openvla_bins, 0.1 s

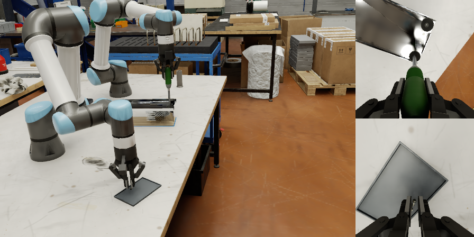R -172 224 1207, 5 92 38, -100 5 2, 10. L -48 -216 1652, 5 93 37, 96 -15 24, 30. Camera 703, -4 -92 -38

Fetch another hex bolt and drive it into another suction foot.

128 128 128 128 128 128 30 128 129 128 128 128 128 0
